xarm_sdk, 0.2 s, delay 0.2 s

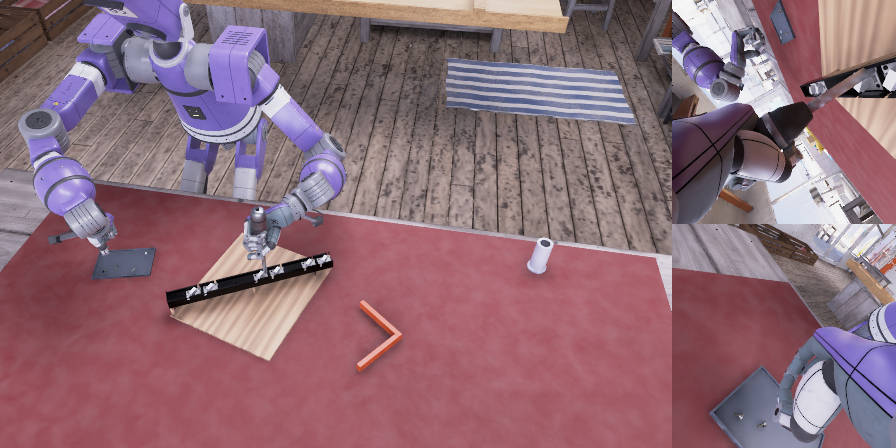R 503 -72 56, -1 4 -100, -84 -54 -2, 0, tips 18 39 106, 19 52 108, 7 45 64, -11 42 57. L 555 353 173, 98 1 -20, 1 100 9, 0, tips 36 -65 102, 20 -36 70, 5 -35 70, -9 -31 65. Base. Camera 1317 710 1082, -70 -15 -70, -21 98 -1
right.set_servo_cartesian([502.8, -72.0, 55.8, -179.1, 2.4, -57.5])
right.set_gripper_position(0)
right.move_thumb(17.9, 39.4, 106.4)
right.move_index(19.5, 52.0, 108.0)
right.move_middle(6.6, 44.8, 64.5)
right.move_ring(-10.7, 42.4, 57.2)
left.set_servo_cartesian([554.8, 353.0, 173.1, 157.0, 77.2, 157.1])
left.set_gripper_position(0)
left.move_thumb(36.3, -65.1, 102.2)
left.move_index(19.7, -35.9, 70.4)
left.move_middle(5.4, -35.1, 69.6)
left.move_ring(-9.0, -31.5, 64.7)
base.move(0.0, 0.0, 0.0)

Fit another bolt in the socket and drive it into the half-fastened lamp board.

right.set_servo_cartesian([499.8, -51.4, 85.6, -179.3, 10.8, -82.8])
right.move_thumb(18.5, 43.0, 104.9)
right.move_index(20.2, 47.6, 105.0)
right.move_middle(6.6, 44.9, 64.5)
right.move_ring(-10.2, 42.0, 57.5)
left.set_servo_cartesian([565.9, 377.9, 164.3, 202.0, 71.6, 200.7])
left.move_thumb(34.3, -71.5, 98.5)
left.move_index(21.7, -42.9, 55.4)
left.move_middle(6.3, -43.2, 57.6)
left.move_ring(-10.4, -42.6, 51.8)
